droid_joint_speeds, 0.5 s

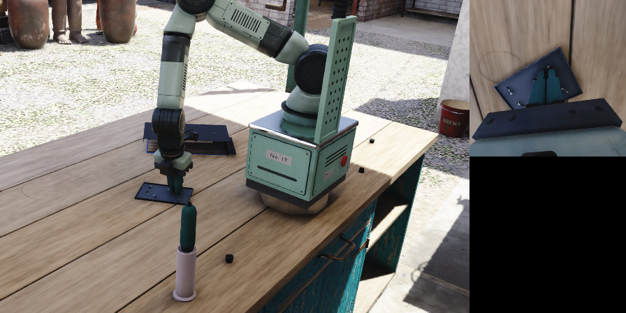R joints -25 61 29 119 -75 39 16, 260 218 779, 4 -23 -97, -99 -16 0, 6. Camera -594 1245 1478, 50 -77 -40, -82 -57 8

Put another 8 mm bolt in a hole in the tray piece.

[0.09, -0.08, 0.09, 0.03, 0.14, 0.09, -0.07, 1.00]
